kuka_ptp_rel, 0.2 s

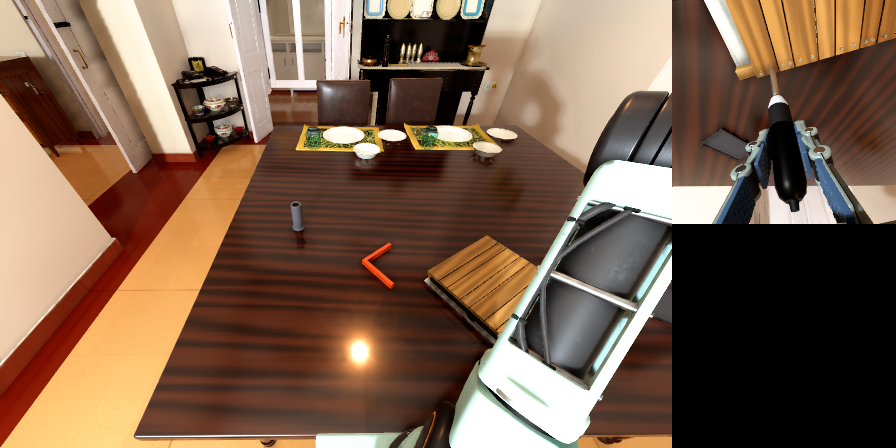R joints 38 37 -16 83 8 32 4, 476 -535 207, 26 -42 -87, 85 53 0, 29. Torso joints 303. Base. Camera 3 136 687, 76 -1 -65, -1 -100 0

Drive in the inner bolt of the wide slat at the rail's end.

GRIP(0.3)
